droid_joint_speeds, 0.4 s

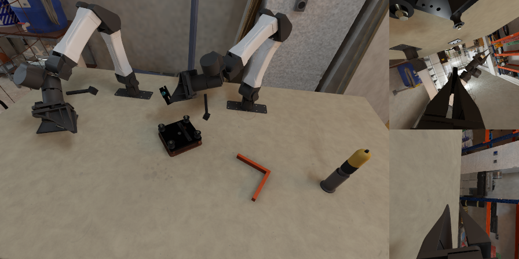R joints -20 4 118 8 48 62, 484 -300 161, 76 43 -48, 42 22 88, 21. L joints 42 -18 139 -9 50 -46, 281 -16 164, 9 -95 -30, 87 -7 49, 8. Camera 841 160 618, -68 -11 -73, -17 99 1

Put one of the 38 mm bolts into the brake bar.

[-0.31, 0.31, -0.48, 0.67, 0.41, -0.34, 0.76, 0.02, -0.04, -0.13, 0.41, 0.20, 0.49, 1.00]
